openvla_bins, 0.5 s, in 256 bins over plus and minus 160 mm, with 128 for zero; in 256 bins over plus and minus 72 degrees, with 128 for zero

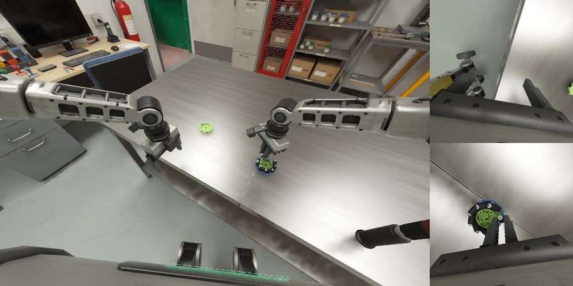R 198 41 574, -1 63 78, -36 -73 59, 13. L -167 53 526, 0 64 77, 48 -67 56, 100. Base. Head 5 50. Camera 508, 0 -64 -77

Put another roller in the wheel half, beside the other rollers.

126 131 130 128 128 128 17 128 128 128 128 128 128 233 128 128 128 128 128
